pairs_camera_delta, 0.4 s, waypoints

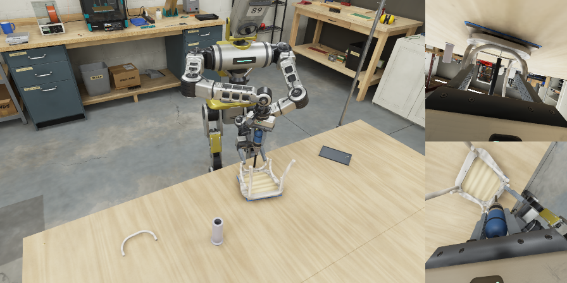R 194 -6 1184, -1 79 61, -90 -27 34, 35. L 190 84 1265, 23 86 -46, 96 -13 25, 91. Base. Camera 907, 2 -80 -60

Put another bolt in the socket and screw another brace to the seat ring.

R: position x=-2 y=+0 z=+1 grip=-10 | L: position x=+0 y=+2 z=+1 rotation rx=+0.3 ry=+0.0 rz=+0.2 grip=+8
